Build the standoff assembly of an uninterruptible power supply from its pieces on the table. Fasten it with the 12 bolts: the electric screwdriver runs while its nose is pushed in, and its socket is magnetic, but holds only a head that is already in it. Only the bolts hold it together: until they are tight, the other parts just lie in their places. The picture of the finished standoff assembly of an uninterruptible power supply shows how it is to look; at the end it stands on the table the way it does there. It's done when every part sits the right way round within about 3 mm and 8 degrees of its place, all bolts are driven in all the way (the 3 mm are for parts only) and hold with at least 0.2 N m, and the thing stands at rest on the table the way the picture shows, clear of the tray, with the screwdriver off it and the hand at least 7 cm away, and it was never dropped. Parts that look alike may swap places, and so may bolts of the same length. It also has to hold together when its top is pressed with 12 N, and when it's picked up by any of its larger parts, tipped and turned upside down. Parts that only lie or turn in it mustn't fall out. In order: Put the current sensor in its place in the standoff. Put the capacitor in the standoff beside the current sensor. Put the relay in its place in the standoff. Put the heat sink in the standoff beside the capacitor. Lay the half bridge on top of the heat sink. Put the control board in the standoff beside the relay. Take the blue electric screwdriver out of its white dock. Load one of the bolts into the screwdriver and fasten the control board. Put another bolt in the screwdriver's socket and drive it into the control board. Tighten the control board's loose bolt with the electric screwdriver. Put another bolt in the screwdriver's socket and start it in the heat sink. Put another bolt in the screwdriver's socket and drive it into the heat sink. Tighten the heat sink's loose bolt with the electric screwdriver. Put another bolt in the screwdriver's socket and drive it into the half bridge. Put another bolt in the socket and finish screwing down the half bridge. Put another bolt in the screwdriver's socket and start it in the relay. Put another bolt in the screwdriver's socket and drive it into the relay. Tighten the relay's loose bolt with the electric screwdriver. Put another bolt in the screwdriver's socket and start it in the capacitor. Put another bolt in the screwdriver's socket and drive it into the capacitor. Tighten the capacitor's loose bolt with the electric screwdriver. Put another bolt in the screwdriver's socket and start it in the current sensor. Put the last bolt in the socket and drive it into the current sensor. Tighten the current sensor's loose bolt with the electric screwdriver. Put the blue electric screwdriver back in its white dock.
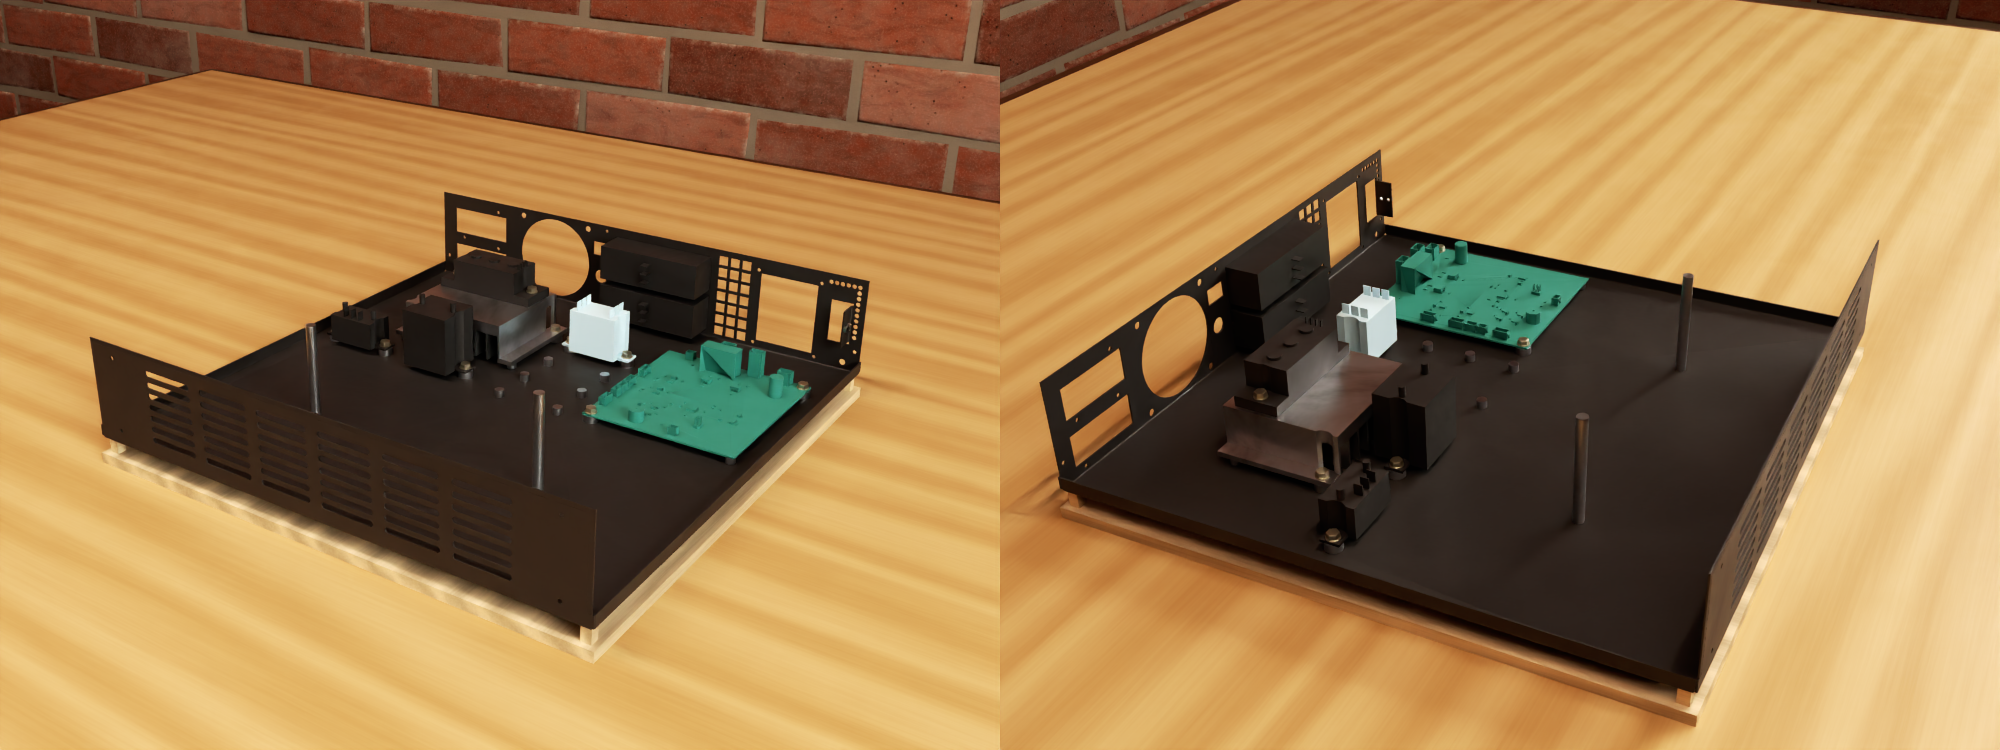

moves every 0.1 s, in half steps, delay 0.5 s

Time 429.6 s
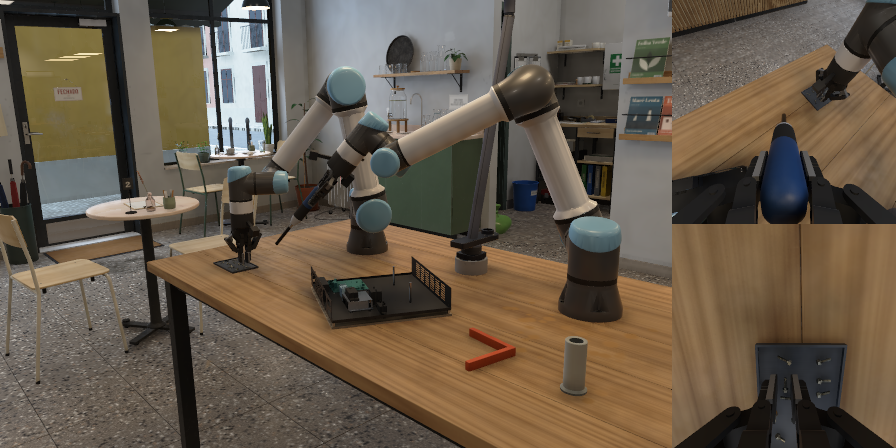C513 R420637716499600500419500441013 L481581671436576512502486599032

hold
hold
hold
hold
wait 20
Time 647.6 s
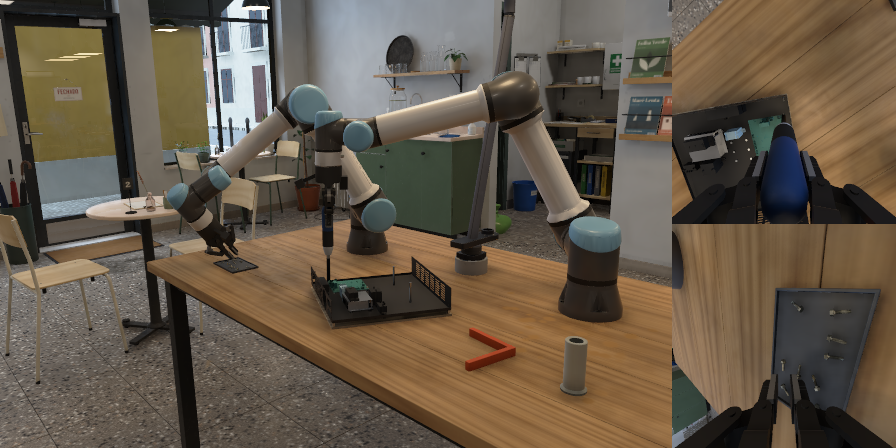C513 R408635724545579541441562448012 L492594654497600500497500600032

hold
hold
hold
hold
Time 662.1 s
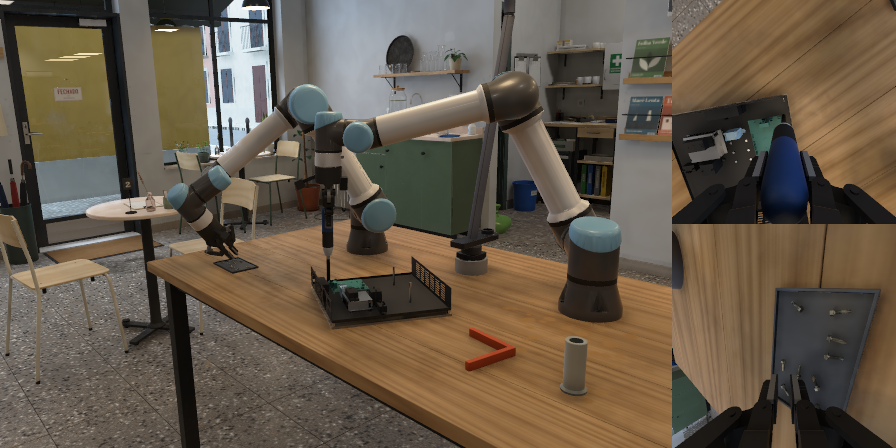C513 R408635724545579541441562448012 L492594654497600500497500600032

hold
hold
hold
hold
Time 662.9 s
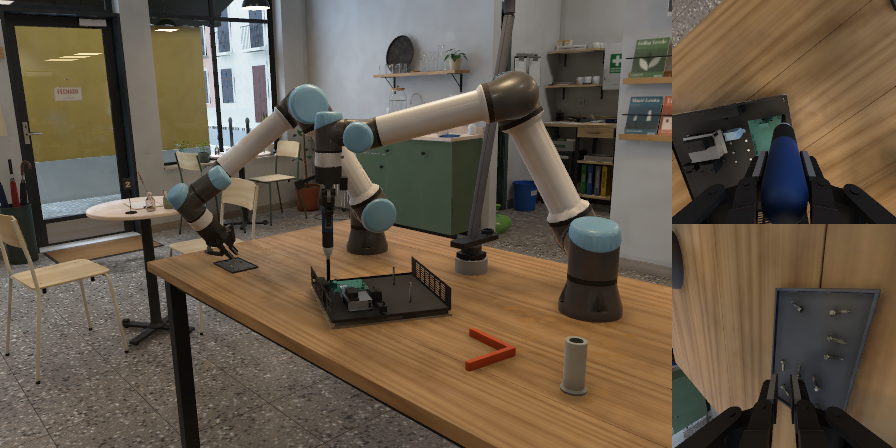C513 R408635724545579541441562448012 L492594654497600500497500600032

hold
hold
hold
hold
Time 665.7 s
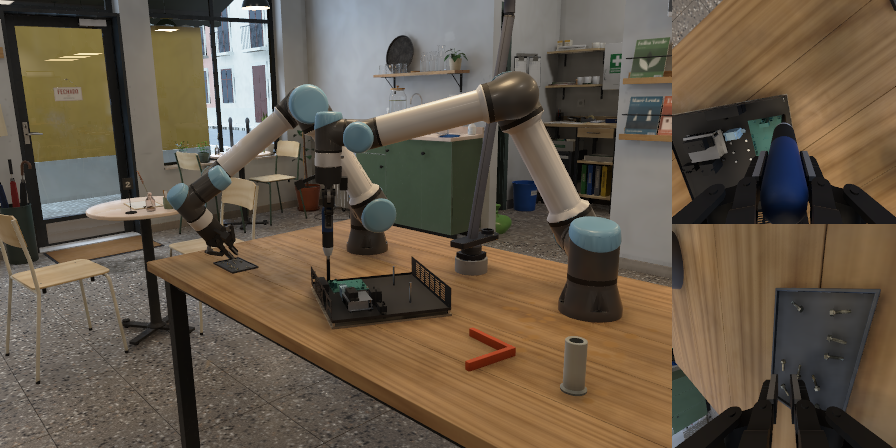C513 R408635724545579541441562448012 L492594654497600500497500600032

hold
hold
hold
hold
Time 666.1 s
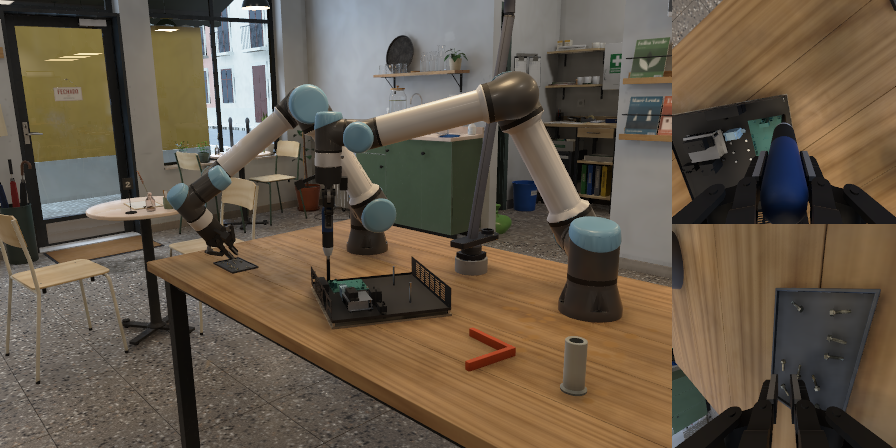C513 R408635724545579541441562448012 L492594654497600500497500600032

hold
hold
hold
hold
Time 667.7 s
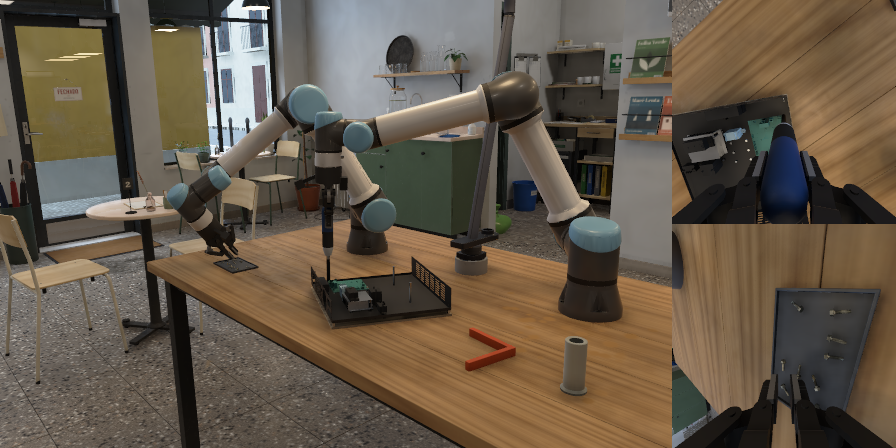C513 R408635724545579541441562448012 L492594654497600500497500600032

hold
hold
hold
hold
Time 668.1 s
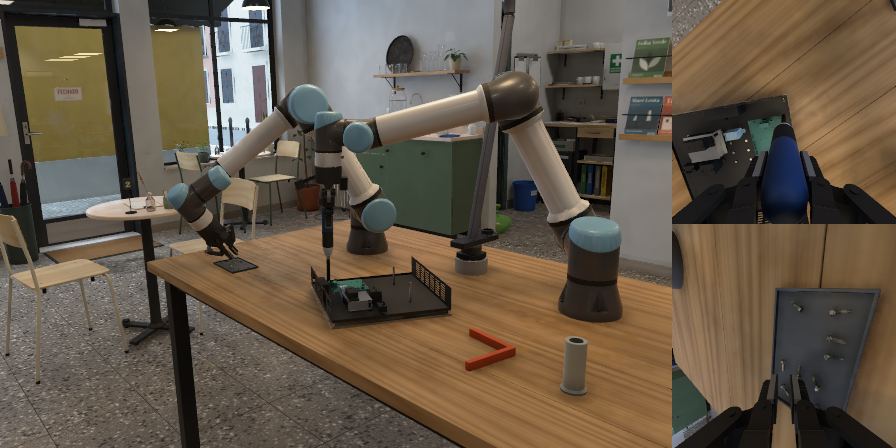C513 R408635724545579541441562448012 L492594654497600500497500600032

hold
hold
hold
hold
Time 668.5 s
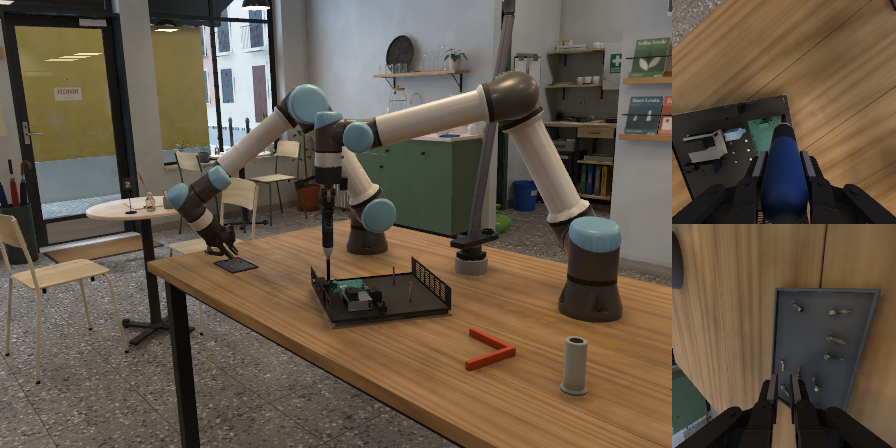C513 R408635724545579541441562448012 L492594654497600500497500600032

hold
hold
hold
hold
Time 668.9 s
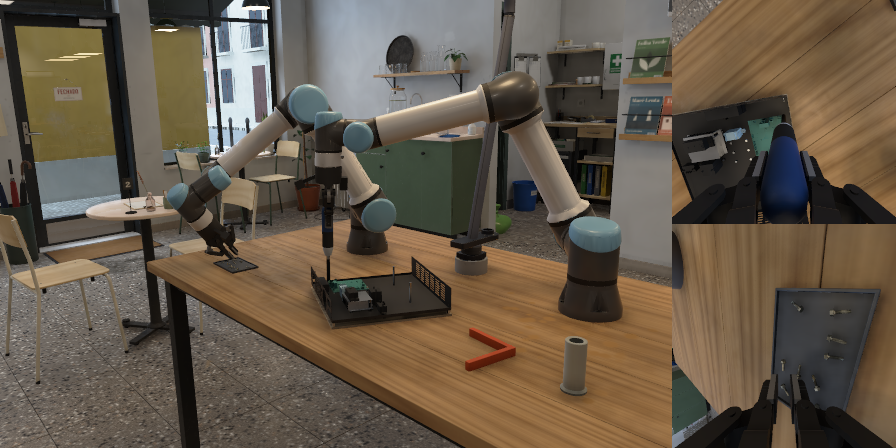C513 R408635724545579541441562448012 L492594654497600500497500600032

R500502500500502500500 L502504499
R500506500500504500500 L502496499
R500510500500506500500 L500488500
R499510498 L501478502
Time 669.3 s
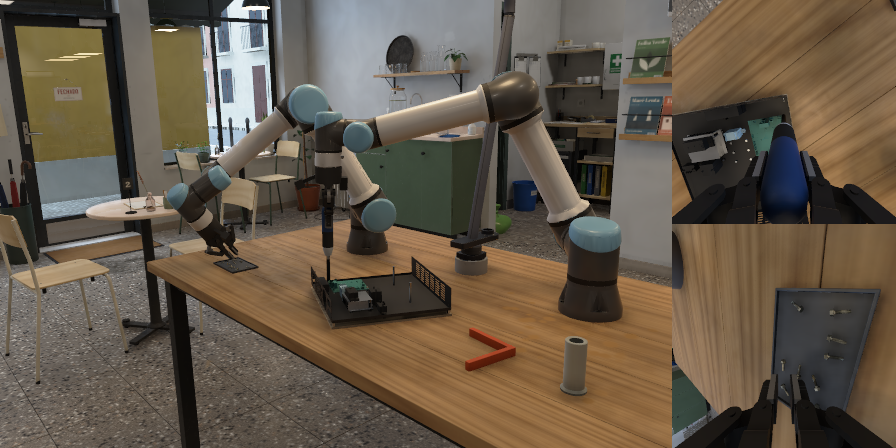C513 R408635724545579541441562448012 L492594654497600500497500600032

R501508497 L504466499
R502506499 L511464494
R498506501 L524470485
R494506496 L542478475
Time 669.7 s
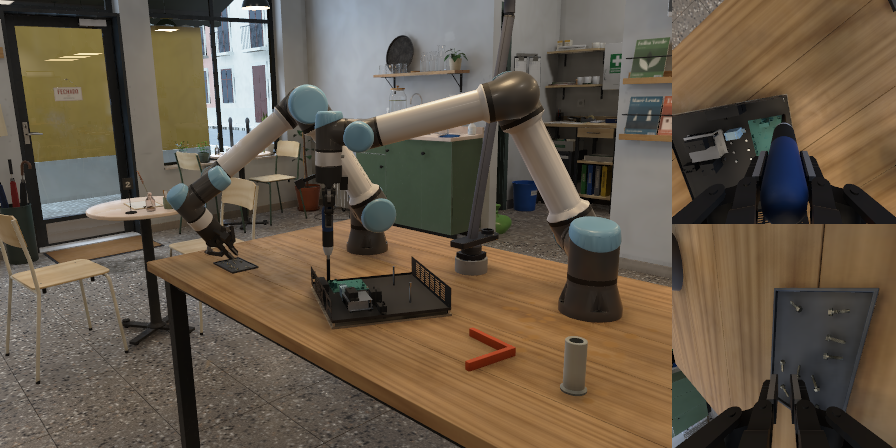C513 R408635724546579541440562449012 L492593654496600500497500600032

R491506493 L558486465
R490502491 L571498456
R489502493 L577506454
R489502493 L571512456
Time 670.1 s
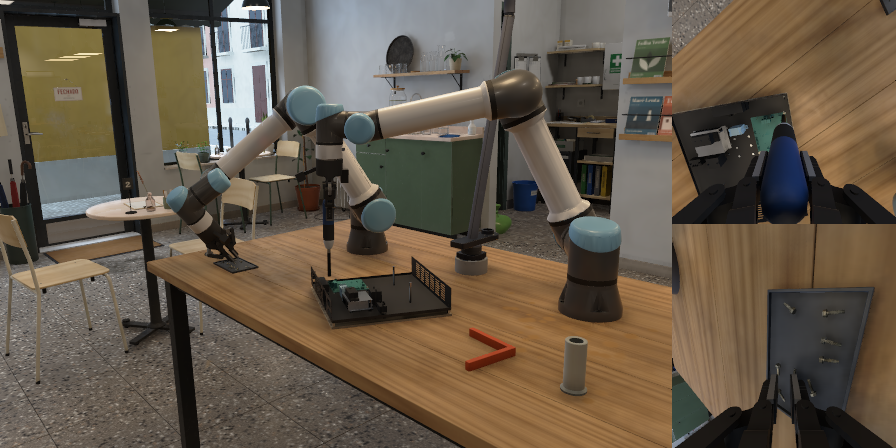C513 R409637724547579540439562450012 L493588653496600500497500600032

R491502493 L556514466
L540516475
R500500500 L524514485
R503494501 L511510494
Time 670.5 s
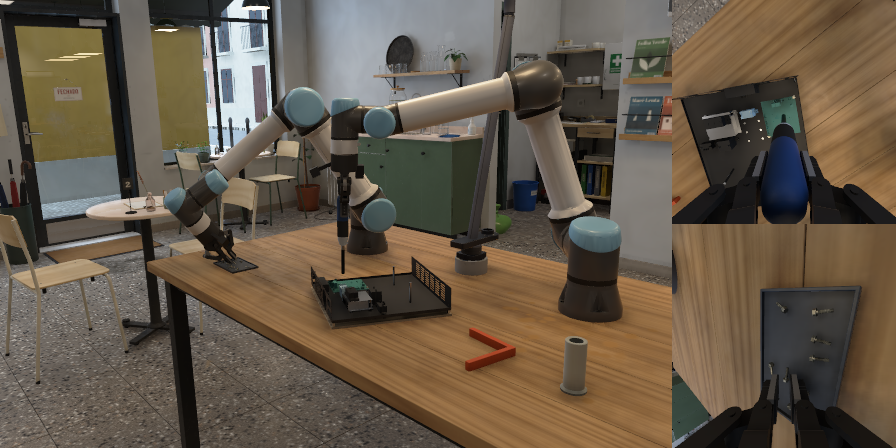C513 R407638723547579540440562450012 L506585646496600500497500600032

R503490503498500501500 L504506499
R503488501492496503500
R502490499486490507500
R499496496474482517500
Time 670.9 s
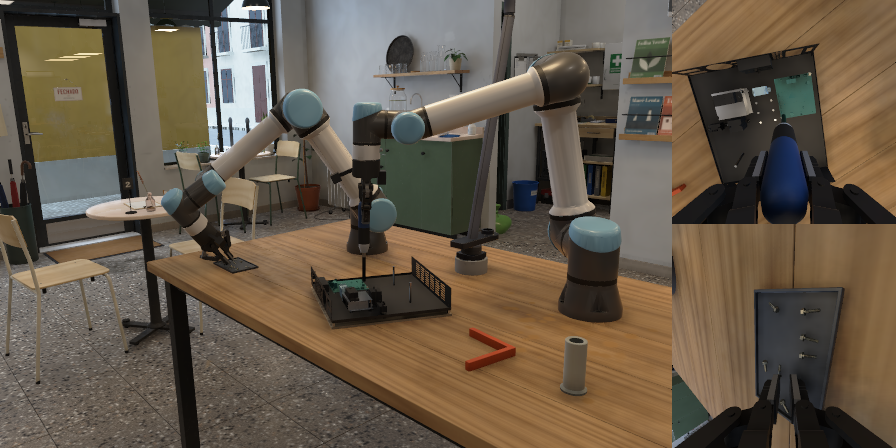C513 R405638721547579540439562450011 L519589638496600500497500600032

R498502494464476523500
R500504494459472527500
R500506494461470528500
R500504494464470532500
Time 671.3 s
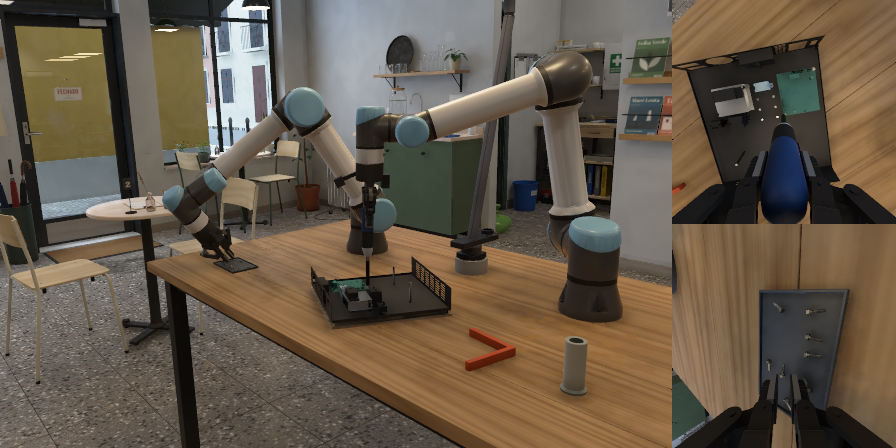C513 R406637722546580539440560447012 L520591637497600500497500600032

R501504496466472531500
R499502496475478526500
R499502498483484519500
R499500498491492510500
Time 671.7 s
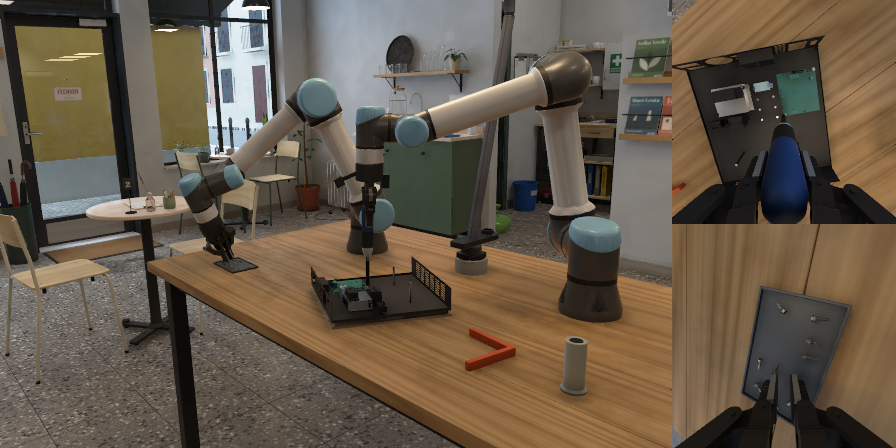C513 R405637720527593523443535425012 L520591637497600500497500600032

R500502500
hold
hold
hold
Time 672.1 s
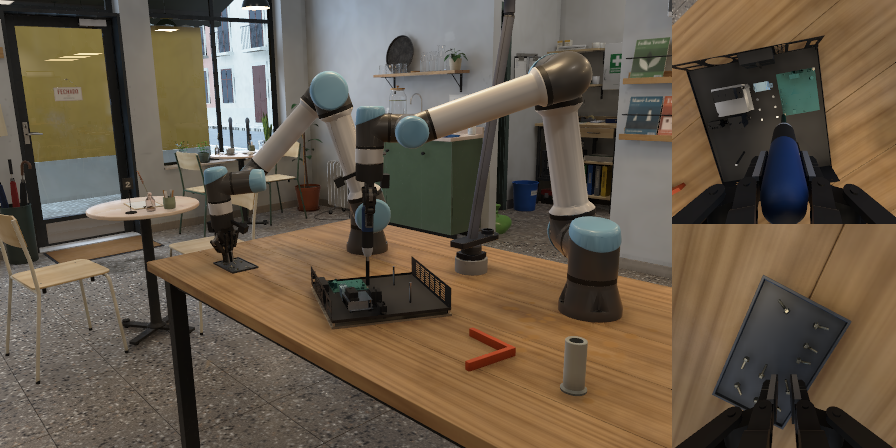C513 R405637719504600504456505410012 L520591637497600500497500600032

hold
hold
hold
hold
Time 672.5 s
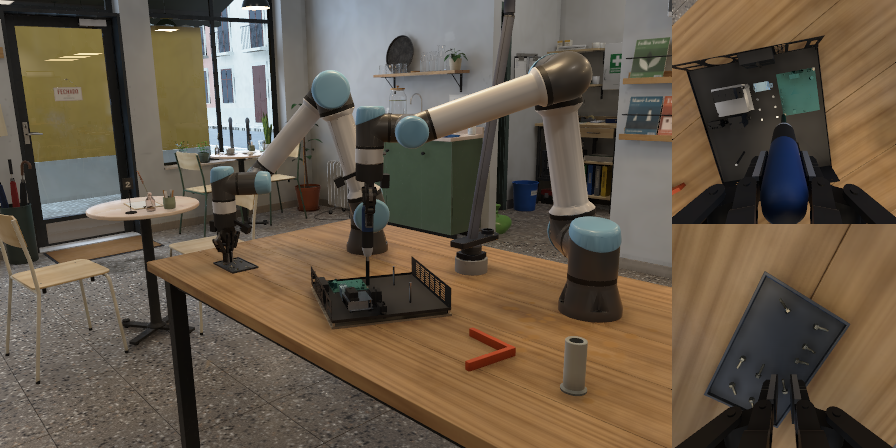C513 R405638719500600500459500409012 L520591637497600500497500600032

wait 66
R500500500500500500497
R500500500500492500506 L500502500
R499502503500482500500 L499506503
R499504503500478500500 L499506504
R499504503500476500500 L501504502
R498504501500484500500 L501502502
R500506500 L501502504
L499502503
R500502500 L496502499
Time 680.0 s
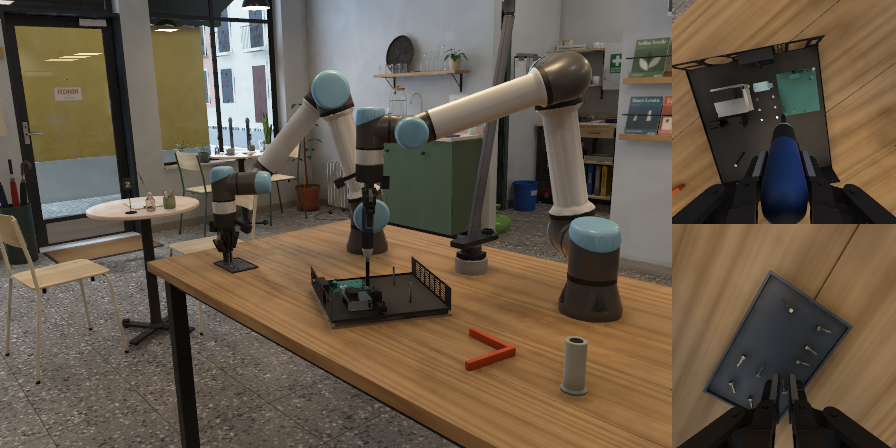C513 R405638719500600500465500406008 L520592637497600500497500600032

hold
L501502497
hold
L502504499
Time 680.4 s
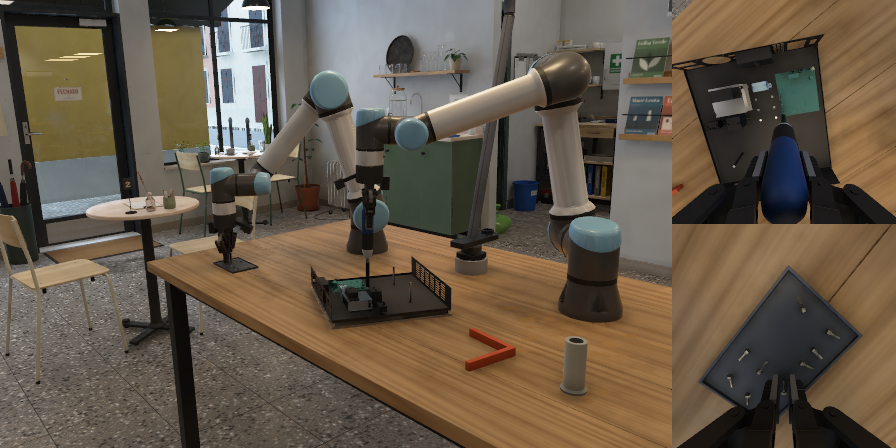C513 R405639720500600500476500403008 L520592638496600499497501600032

L500508500
L498510501
L498510501
L500510500
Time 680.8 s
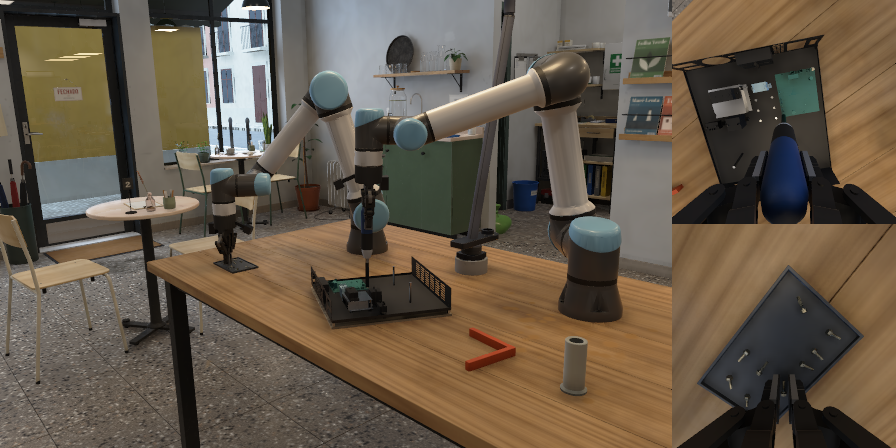C513 R405639720500600500476500403008 L520592638497600500497500600032

hold
L500506500
hold
L500508500
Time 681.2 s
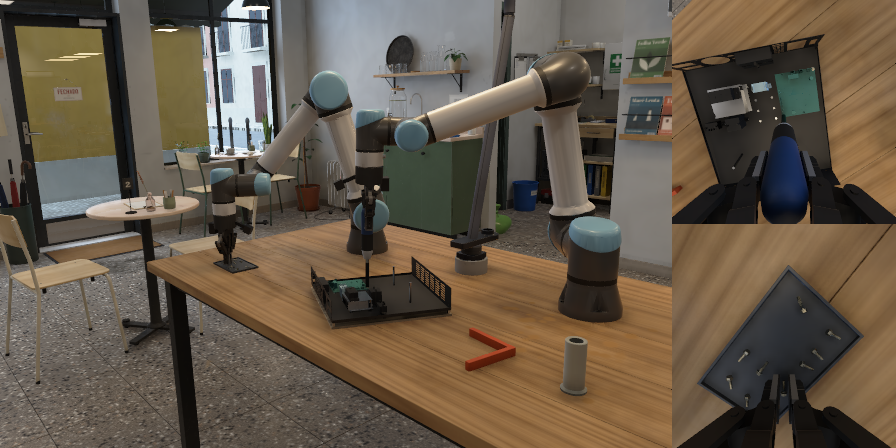C513 R405639720500600500476500403008 L520593638497600500497500600032

hold
hold
hold
hold
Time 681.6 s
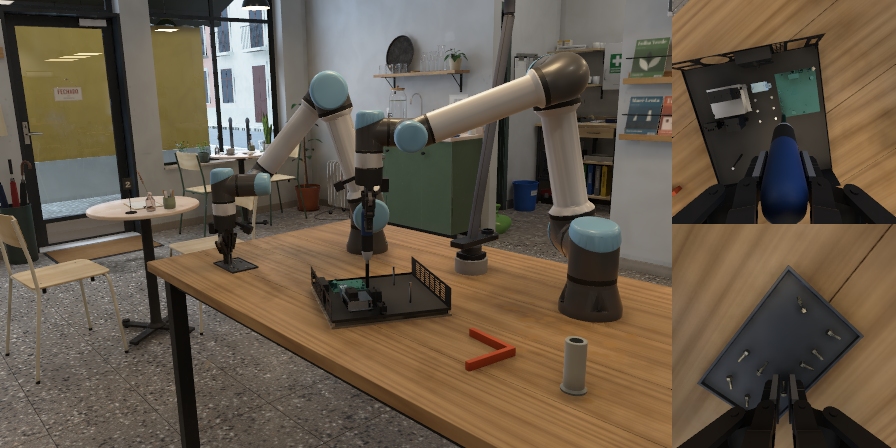C513 R405639720500600500476500403008 L520594638497600500497500600032

L500508500
hold
hold
hold
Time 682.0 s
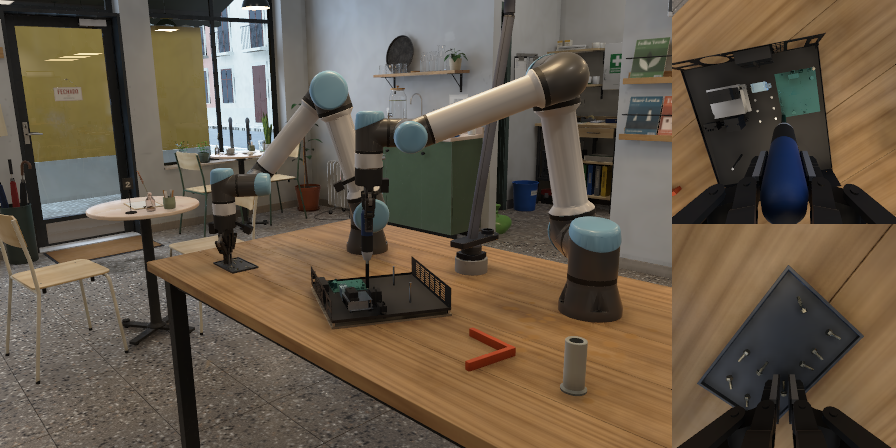C513 R405639720500600500476500403008 L520594638497600500497500600032

hold
hold
hold
L500508500
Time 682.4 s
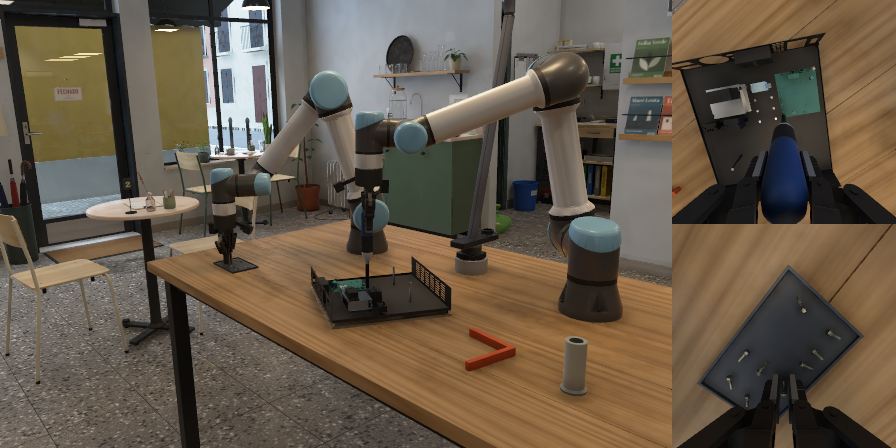C513 R405639720500600500476500403008 L520594638497600500497500600032

hold
hold
hold
hold
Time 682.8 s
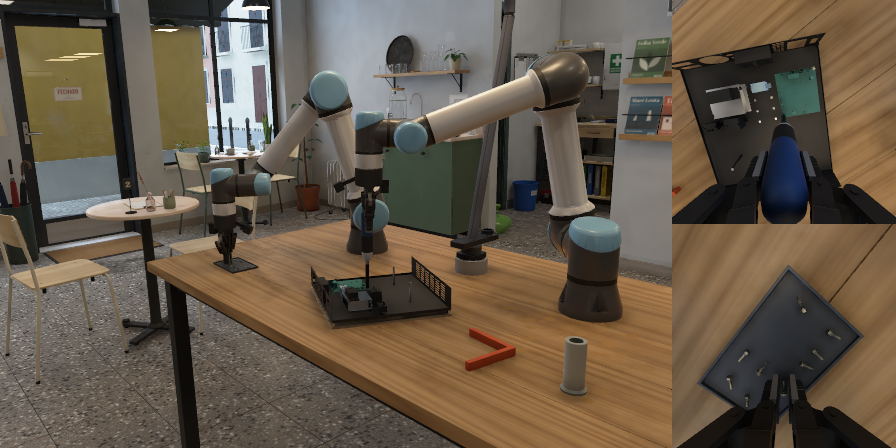C513 R405639720500600500476500403008 L520594638497600500497500600032

L502506499500500500500
hold
hold
hold
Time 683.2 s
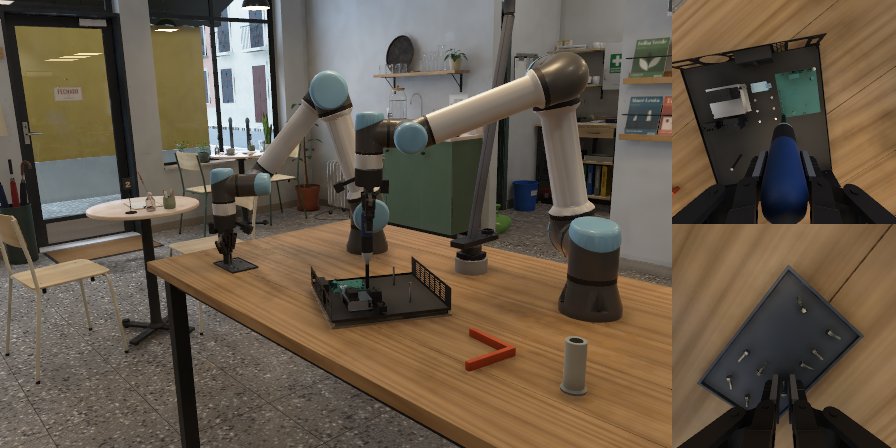C513 R405639720500600500476500403008 L520594638497600500496500600032

hold
hold
hold
hold
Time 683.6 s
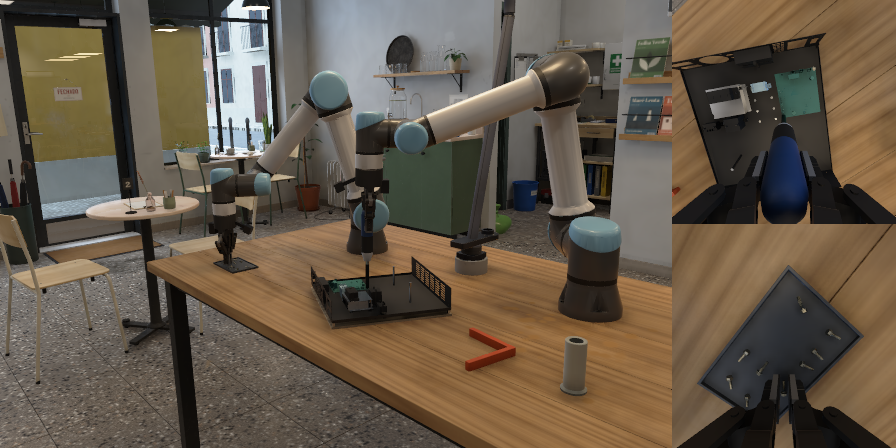C513 R405639720500600500476500403008 L520594638496600500497500600032

hold
hold
hold
hold
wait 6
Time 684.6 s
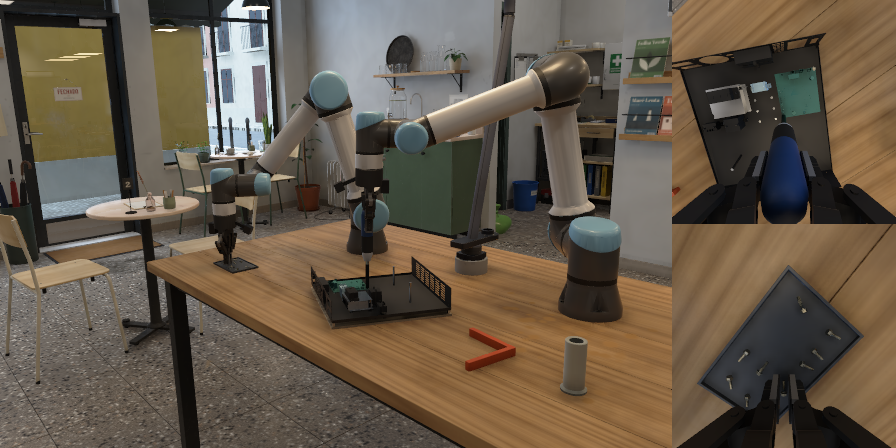C513 R405639720500600500476500403008 L520594638496600500497500600032

hold
hold
hold
hold
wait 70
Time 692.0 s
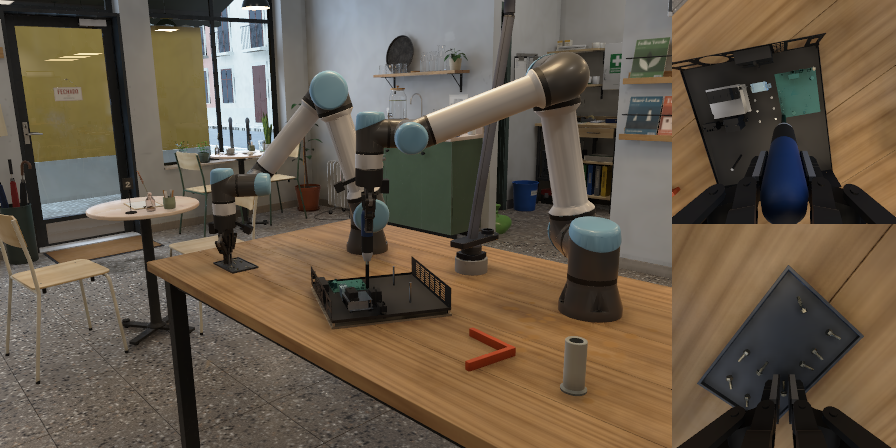C513 R405639720500600500476500403008 L520594638496600500497500600032

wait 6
L500504500
R500504500 L500496500
R500508500 L501490502
R501508502 L501482502
R500506500 L499470503
R500504500 L492462507501500504500
R500504500500500500495 L482464515501500510500
L469466528504500518500
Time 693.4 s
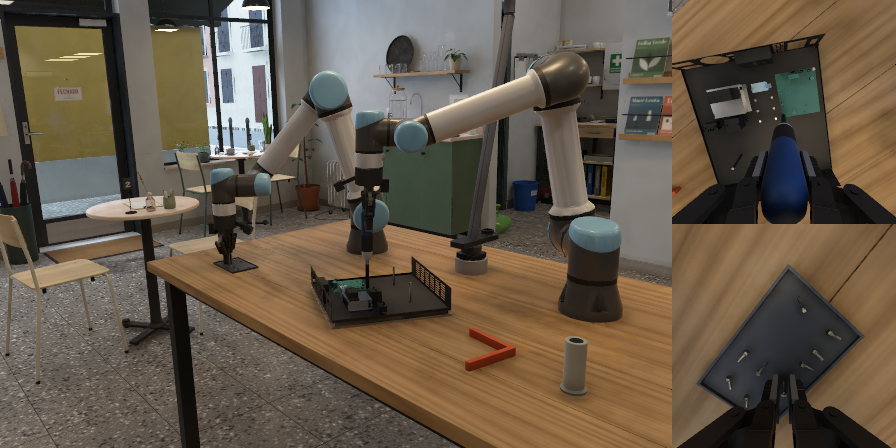C513 R405640720500600500476500403008 L520593638497600500497500600032

L456472539504500524500
L442476552506500534500
R500502500 L433482564508500540500
R500498500 L428484568510500541500
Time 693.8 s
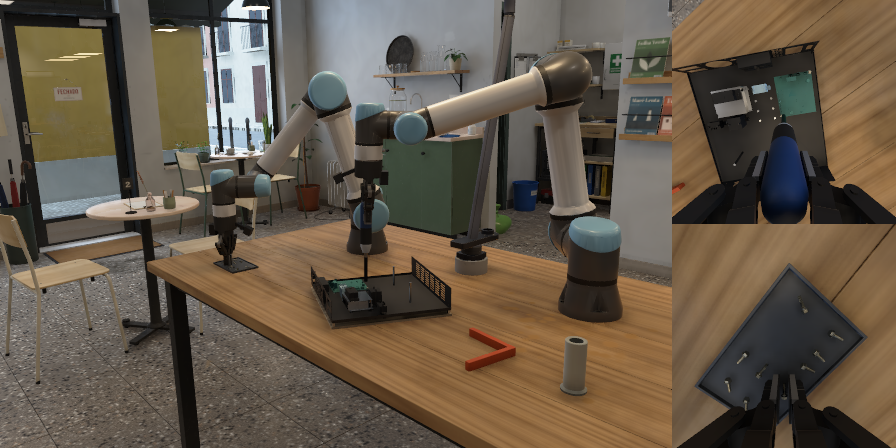C513 R405640720500600500476500403008 L519587639494600500497500600032

R502492499 L428484568508500542500
R503484497500504500500 L430486565508500542500
R504478494499512498500 L432490560509500539500
R509476490500522494500 L441498548507502532500
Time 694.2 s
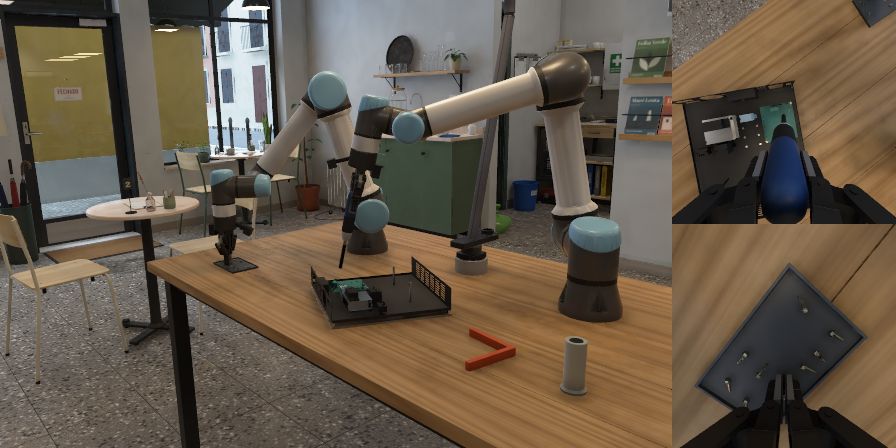C513 R405640720500600500476500403002 L508582649474597504497496600032

R516474484499534492500 L450506539504502524500
R522478478500546489500 L464510525503500516500
R525484474501556485500 L477510512503500509500
R525486470503560484500 L485508505
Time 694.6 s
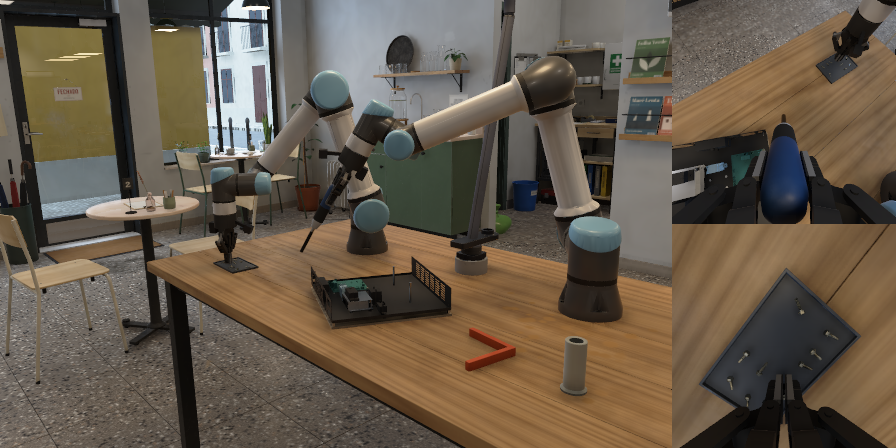C513 R405638719500600500474500404002 L492579664447585509499489599032

R527488467505564483500 L492506501
R529488469507564483500
R529488469508566480500
R528488471509564482500
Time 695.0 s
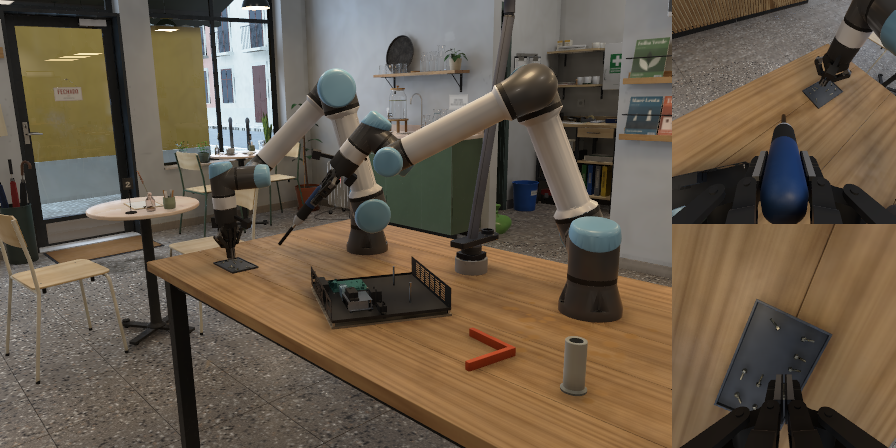C513 R409633715506600499447503415002 L482581671436576511502486599032

R530490470510562481500 L500498500
R529490469512562481500
R527490469514562480500
R529488469519562481500
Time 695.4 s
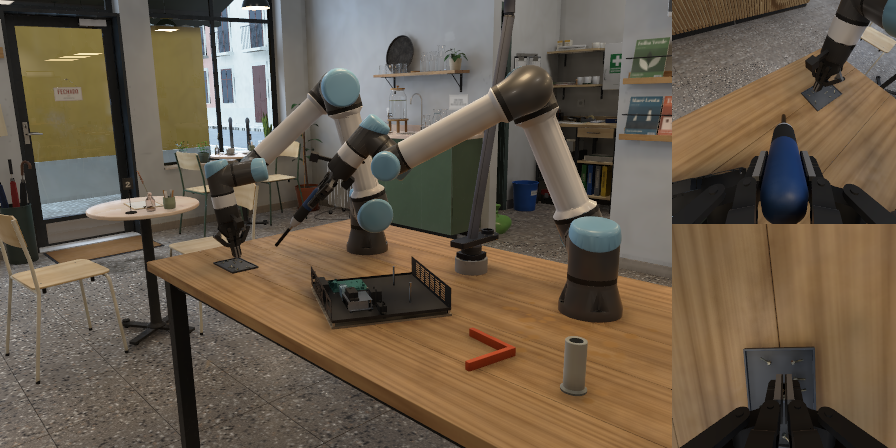C513 R416630708518598497414514451002 L481582671435575512502486599032

R531488468519560481500
R529488469521560480500
R527490469522560479500
R529488469522560479500
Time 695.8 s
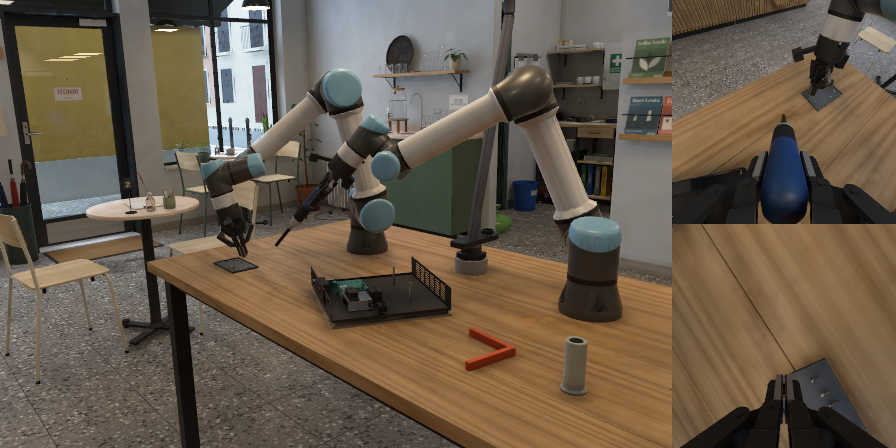C513 R422628702529595495404529498002 L481582671435575512502486599032

R527488469524558479500
R527488469526558478500
R527490469528556477500
R529488469531556479500
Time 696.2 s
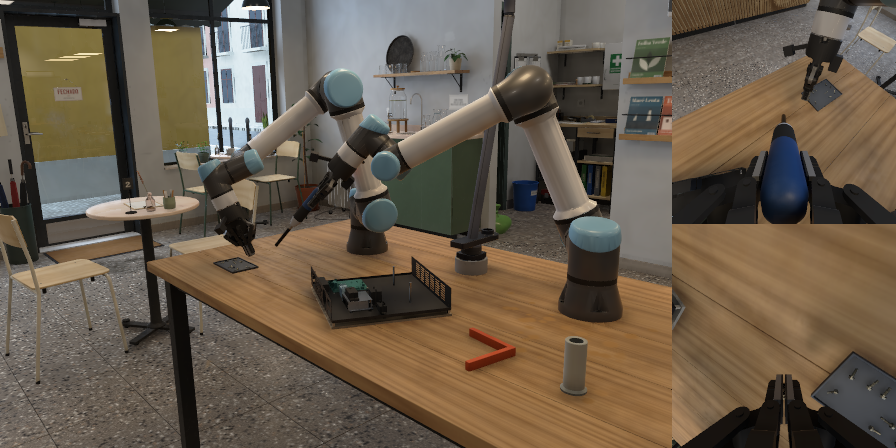C513 R429625695540591493420538546002 L481582671435575512502486599032

R529488469533554478500
R527488469533552478500
R526490472531548479500
R521490476528540482500
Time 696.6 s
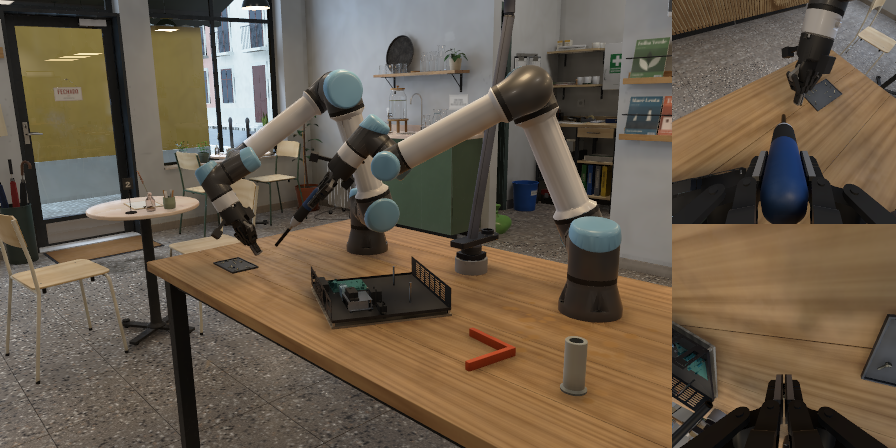C513 R435623688550586491455535582002 L481582671435575512502486599032

R517492481521530486500
R511496490514520491500
R504498494509512495500
hold
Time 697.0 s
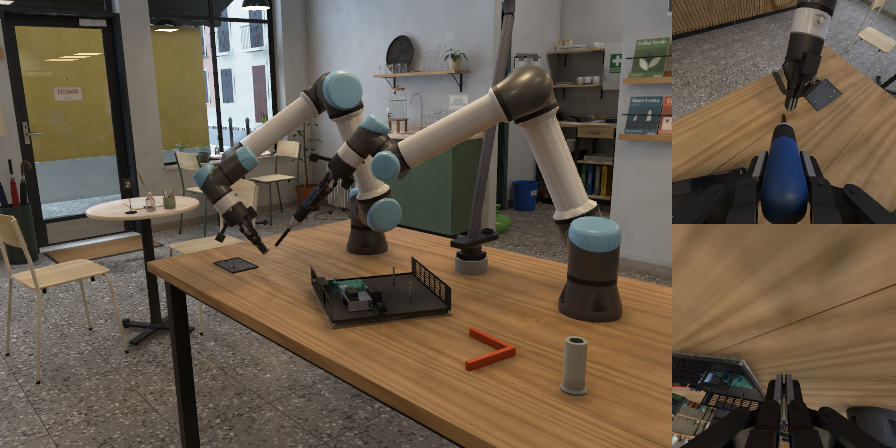C513 R441620681560580489497516599002 L481582671435575512502486599032

R500498500
hold
hold
hold
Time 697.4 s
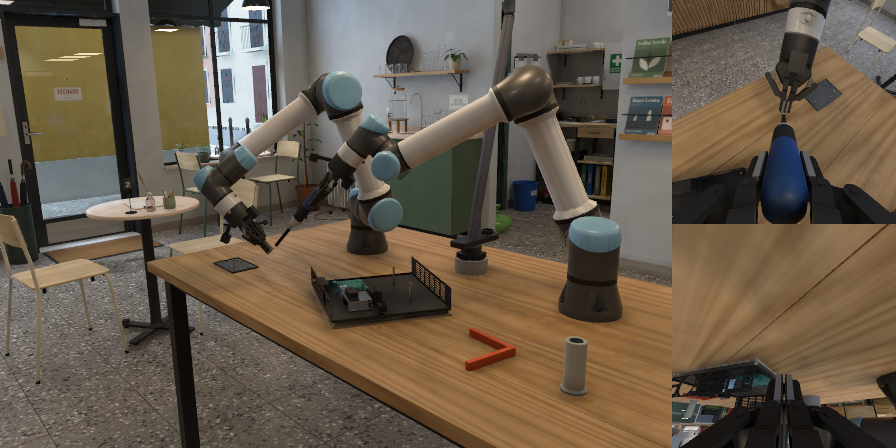C513 R445619677564576488518501598002 L481582671435575512502486599032

hold
hold
hold
hold
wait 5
